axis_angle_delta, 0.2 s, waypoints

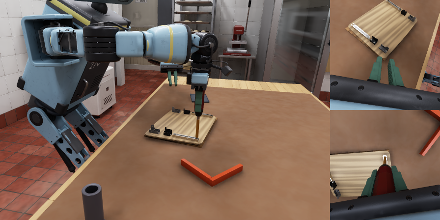R 605 -269 147, 0 0 -100, -1 -100 0, 30. L 449 83 132, 23 -65 -72, -94 -33 0, 16. Base. Camera 662 -1072 426, -20 92 -35, 98 22 2

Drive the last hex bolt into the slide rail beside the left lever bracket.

right position: 0.0 0.0 -0.6; rotation: 0.79 0.59 -0.16 0.4; gripper: 0.0
left position: 0.0 0.0 -0.1; rotation: -0.89 -0.46 0.08 0.1
base: 0.0 0.0 0.0
